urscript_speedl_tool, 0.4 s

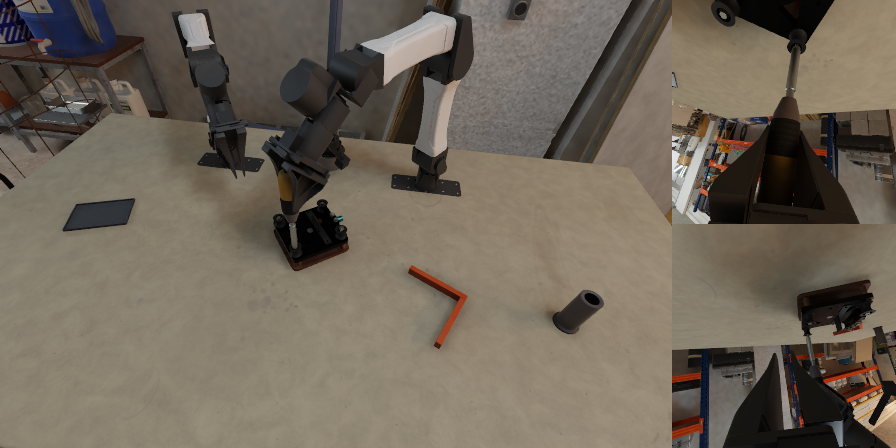R -223 485 624, 34 63 -70, 90 2 44, 16. L -78 424 460, -55 70 -46, 64 0 -77, 34. Camera 618, 1 73 69, 100 -1 0

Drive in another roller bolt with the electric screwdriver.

speedl(in_tool([0.000, 0.000, 0.000, 0.00, 0.00, 0.00]), a=5) # right
rq_move(199) # right
speedl(in_tool([0.002, 0.000, 0.002, 0.00, 0.01, 0.00]), a=5) # left
rq_move(173) # left
